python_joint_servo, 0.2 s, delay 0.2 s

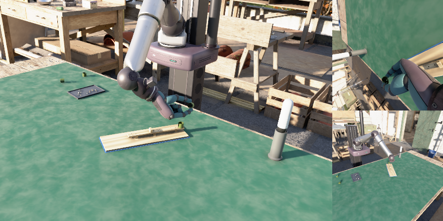R joints -25 64 -3 69 54 82 7, 434 373 126, -90 43 -5, 24 42 -87, 7, tips 15 31 125, 15 62 126, 7 44 65, -10 42 57, -21 41 52. Torso joints 656. Base. Camera 1290 919 604, -71 -54 -44, -62 78 5
arm.servo_j([-0.434, 1.115, -0.056, 1.200, 0.943, 1.434, 0.126])
arm.gripper.move(0.007)
arm.move_thumb(0.015, 0.031, 0.125)
arm.move_index(0.015, 0.062, 0.126)
arm.move_middle(0.007, 0.044, 0.065)
arm.move_ring(-0.010, 0.042, 0.057)
arm.move_little(-0.021, 0.041, 0.052)
torso.move(0.656)
base.move(0.000, 0.000, 0.000)

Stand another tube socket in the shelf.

arm.servo_j([-0.388, 1.139, -0.002, 1.144, 0.896, 1.430, -0.212])
arm.gripper.move(0.000)
arm.move_thumb(0.016, 0.039, 0.123)
arm.move_index(0.016, 0.055, 0.123)
